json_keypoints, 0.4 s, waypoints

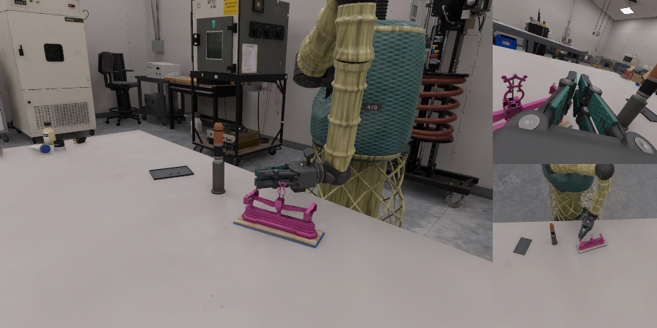R 570 -304 115, 51 -86 -1, -86 -51 3, 6. Camera 1378 -160 429, -92 -22 -32, -24 97 3
{"arm": {"points": [508.6, -200.5, 116.6, 581.0, -297.1, 114.7, 558.4, -310.5, 115.4]}}

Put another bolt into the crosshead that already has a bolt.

{"arm": {"points": [507.8, -200.6, 114.9, 579.3, -297.7, 113.0, 558.5, -310.0, 113.6]}}
